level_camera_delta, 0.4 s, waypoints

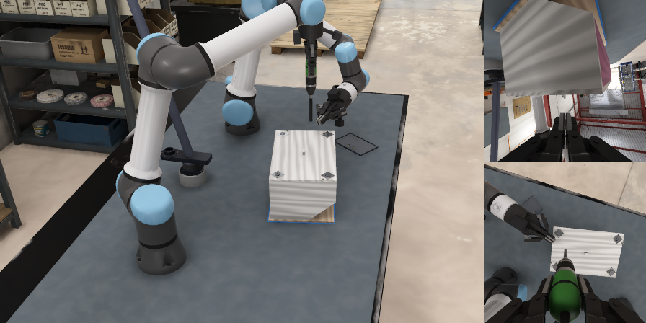R 178 716 1704, 1 100 0, -2 0 -100, 35. L 224 940 1765, -60 17 -78, 78 -12 -62, 2. Camera 1143, -3 53 85, 100 6 0

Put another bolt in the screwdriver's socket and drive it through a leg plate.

R500499500500500500490 L478497470502497516498
